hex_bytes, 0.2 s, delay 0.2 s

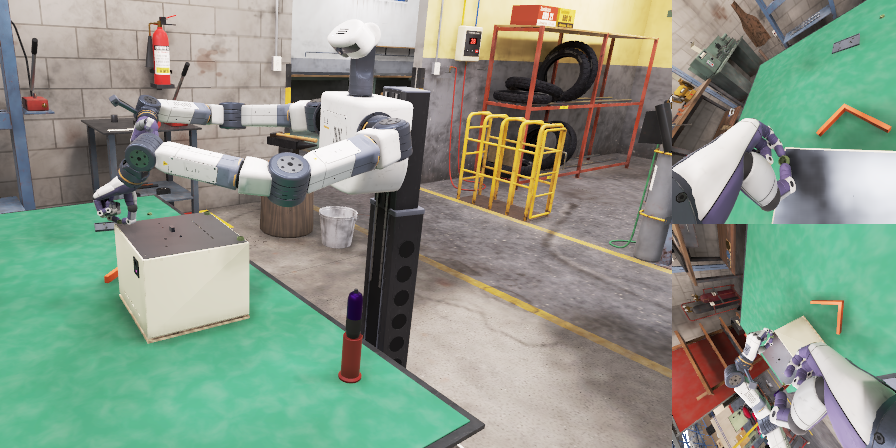R -515 279 1503, 53 -24 -82, -24 88 -41, 13, tips 17 27 106, 17 67 108, 6 44 74, -10 40 66, -21 39 60. L -501 455 1235, 0 100 -1, 92 -1 -38, 3, tips 18 -33 106, 18 -59 108, 6 -45 64, -10 -42 57, -22 -41 52. Base. Camera 655, 2 32 95, 100 -5 0

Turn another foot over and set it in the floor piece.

800800800800800800DAF8008008008008008008008008008008008008008008007FA80180C800800800FE2800800800800800800800800800800800800800800800800800800
